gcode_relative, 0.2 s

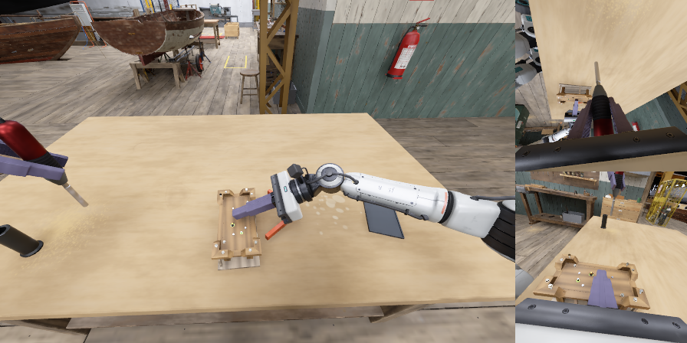R 446 42 847, -5 89 -46, 100 5 0, 0. L 453 407 1025, 33 -63 -70, 88 47 0, 36. Base. Camera 152 -3 1279, 73 -2 -68, -3 -100 0

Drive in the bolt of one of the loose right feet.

T2 G91 G1 X7.9 Y-44.0 Z-1.1 A-0.3 B-0.2 C-6.1 S0.0
